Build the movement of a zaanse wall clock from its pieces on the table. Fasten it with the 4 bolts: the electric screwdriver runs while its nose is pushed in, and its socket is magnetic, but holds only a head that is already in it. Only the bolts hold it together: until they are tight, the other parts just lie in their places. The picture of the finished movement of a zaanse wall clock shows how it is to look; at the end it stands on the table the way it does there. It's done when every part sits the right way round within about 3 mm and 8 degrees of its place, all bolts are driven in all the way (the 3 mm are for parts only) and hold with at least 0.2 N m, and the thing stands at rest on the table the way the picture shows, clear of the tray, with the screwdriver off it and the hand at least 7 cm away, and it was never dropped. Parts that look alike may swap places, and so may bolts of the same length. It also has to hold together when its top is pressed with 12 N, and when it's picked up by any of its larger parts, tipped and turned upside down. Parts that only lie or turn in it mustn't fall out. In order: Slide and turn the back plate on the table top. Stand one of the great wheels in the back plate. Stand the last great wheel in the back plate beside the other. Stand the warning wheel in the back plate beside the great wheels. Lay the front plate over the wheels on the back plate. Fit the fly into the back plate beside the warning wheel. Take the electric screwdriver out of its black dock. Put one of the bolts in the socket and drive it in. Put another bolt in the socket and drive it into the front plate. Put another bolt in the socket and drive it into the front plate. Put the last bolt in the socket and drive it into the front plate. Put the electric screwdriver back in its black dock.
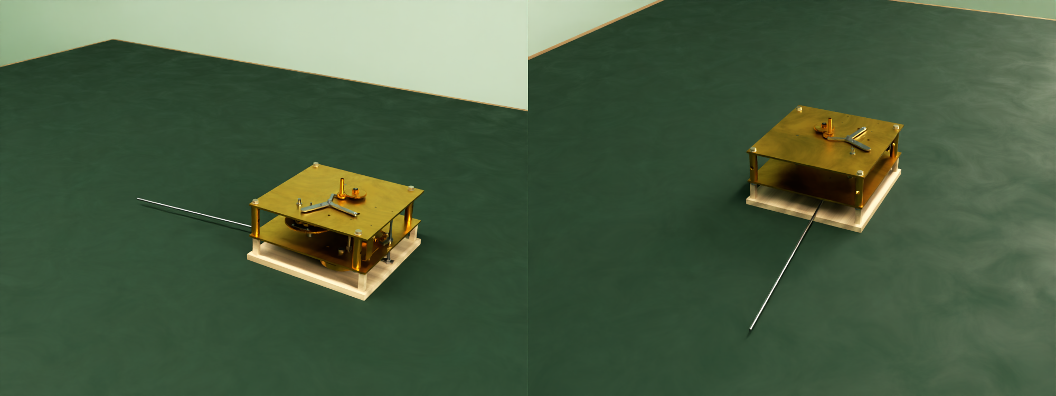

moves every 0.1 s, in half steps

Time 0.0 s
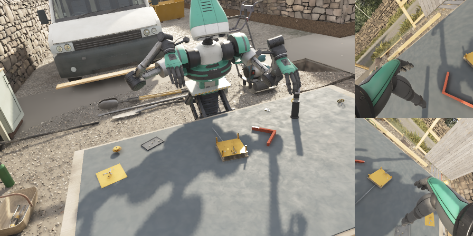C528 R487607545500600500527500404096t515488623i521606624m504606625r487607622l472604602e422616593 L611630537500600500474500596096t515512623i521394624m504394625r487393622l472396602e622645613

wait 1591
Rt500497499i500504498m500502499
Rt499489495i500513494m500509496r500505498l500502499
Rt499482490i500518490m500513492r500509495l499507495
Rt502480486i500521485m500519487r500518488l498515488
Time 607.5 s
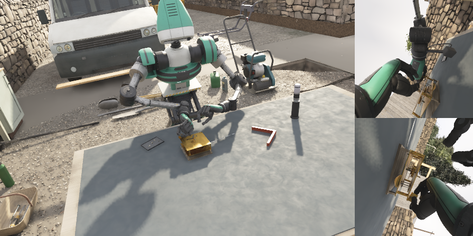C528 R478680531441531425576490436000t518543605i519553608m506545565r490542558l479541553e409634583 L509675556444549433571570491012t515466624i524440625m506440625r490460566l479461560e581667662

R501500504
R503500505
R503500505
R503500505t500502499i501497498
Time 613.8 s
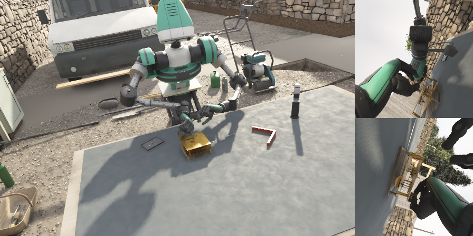C528 R478680532441531425576490436000t518543605i519553608m506544565r490542558l479541553e409635583 L509675556444549433571570491012t515466624i524440625m506440625r490460566l479461560e581667662

Rt500498500i500502500
Rt500497500i500503500
Rt500497500i500503500
Rt500497500i500503500m500500501r500500501l500500501
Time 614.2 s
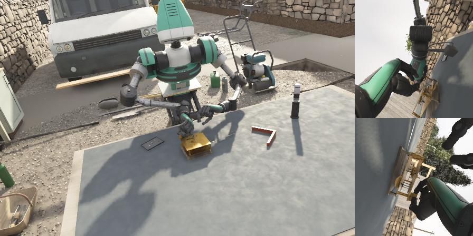C528 R478680532441531425576490436000t518540605i519556608m506544565r490542558l479541553e409635583 L509675556444549433571570491012t515466624i524440625m506440625r490460566l479461560e581667662

Rt500497501i499502500m500499505r500500502l500499504
Rt500497501m500500506
Rm500500506r500497504
Rt499495500i499504500m500499503r500498504l500500502
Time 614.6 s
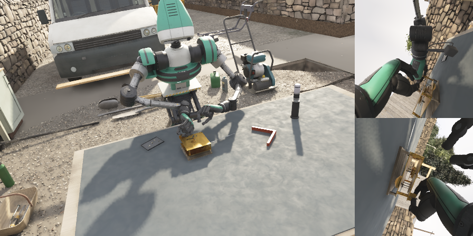C528 R478680532441531425576490436000t518537606i518558608m506544572r490540562l479540557e409635583 L509675556444549433571570491012t515466624i524440625m506440625r490460566l479461560e581667662

Rm500500502
Rm500500502r500500503l500499503
Rr500500503
Rt501496501i500504500
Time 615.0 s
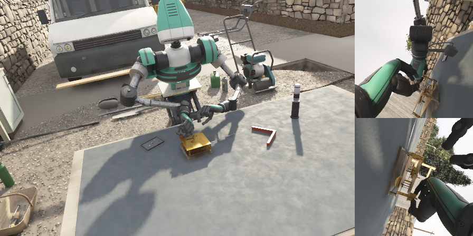C528 R478680532441531425576490436004t517533606i518561608m506543574r490540566l479539560e409635583 L509675556444549433571570491012t515466624i524440625m506440625r490460566l479461560e581667662

hold
Rt500497500
hold
Rt499496500i499503500
hold
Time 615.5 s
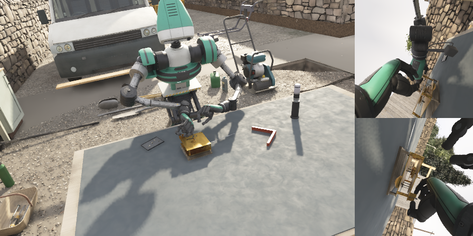C528 R478680532441531425576490436012t517528606i517566608m506543574r490540566l479539560e409635583 L509675556444549433571570491012t515466624i524440625m506440625r490460566l479461560e581667662

hold
hold
R502498500t500498500i500502500
R501496502
R505496505
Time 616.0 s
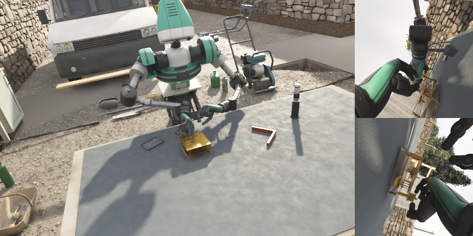C528 R479679533441531425576490436017t517525607i517569608m506543574r490540566l479539560e409635583 L509675556444549433571570491012t515466624i524440625m506440625r490460566l479461560e581667662

R506496510
R511494515e512496495
R514488518
R519478523
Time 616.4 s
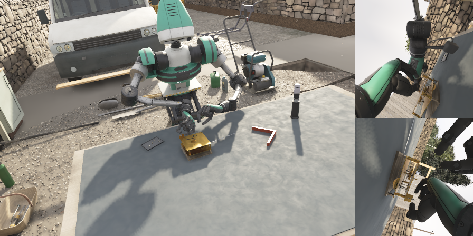C528 R481678536441531425576490436017t517525607i517570608m506543574r490540566l479539560e411634583 L509675556444549433571570491012t515466624i524440625m506440625r490460566l479461560e581667662

R522470528
R524466529
R522464526
R516470518
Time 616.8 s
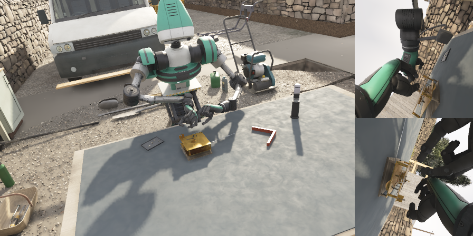C528 R485671541441531425576490436017t517525607i517570608m506543574r490540566l479539560e414634582 L509675556444549433571570491012t515466624i524440625m506440625r490460566l479461560e581667662

R508484510
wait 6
Lm501499501
hold
Lm501498501
Lm500498500
R500498500
hold
hold
hold
hold
Lm499499501
hold
hold
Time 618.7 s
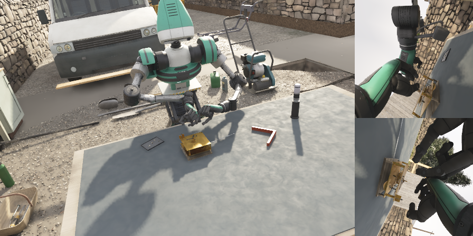C528 R486670542441531425576490436017t517525607i517570608m506543574r490540566l479539560e415633581 L509675556444549433571570491012t515466624i524440625m506440626r490460566l479461560e581667662

hold
hold
hold
hold
Lm501498500
hold
hold
hold
hold
Lm500499500
hold
hold
hold
hold
hold
Lm500498501
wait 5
Lm499499501
hold
hold
Lm500499500
hold
hold
hold
Lm501499500
hold
Lm501498500
hold
hold
Lm500498501
hold
hold
hold
Lm499499500
hold
hold
